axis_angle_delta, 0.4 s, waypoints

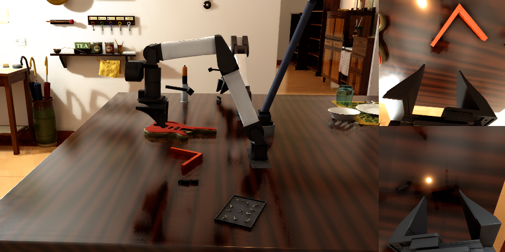R 164 -705 807, 23 8 -97, 26 -96 -2, 75. L 400 297 889, 3 2 -100, 1 100 2, 75. Camera 263 1599 1262, 4 -96 -28, -100 -4 1

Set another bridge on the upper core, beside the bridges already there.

right position: -0.8 -0.2 -0.8; rotation: 0.22 -0.97 -0.06 14.3; gripper: 7.5
left position: 0.0 0.0 0.0
